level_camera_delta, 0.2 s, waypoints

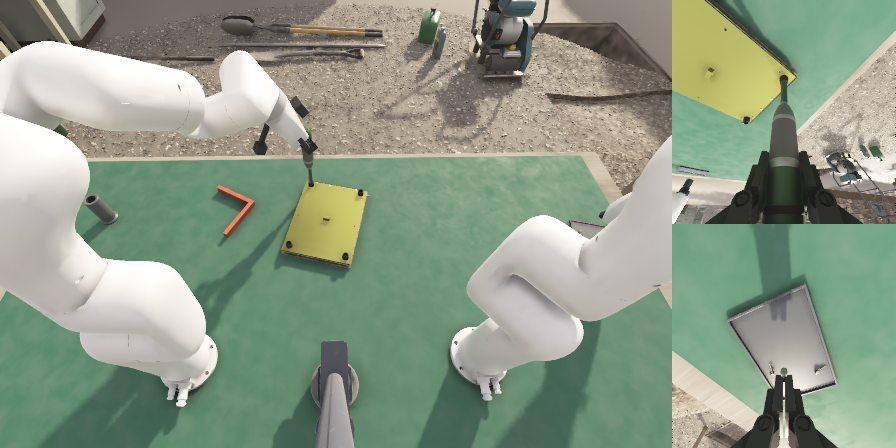R 721 727 449, 6 99 8, -80 0 60, 2. L -78 595 644, 41 88 22, -46 -1 89, 29. Camera 795, 0 84 55, 100 0 0

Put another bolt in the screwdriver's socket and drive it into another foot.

R500500500500499500498 L500504499499500500471
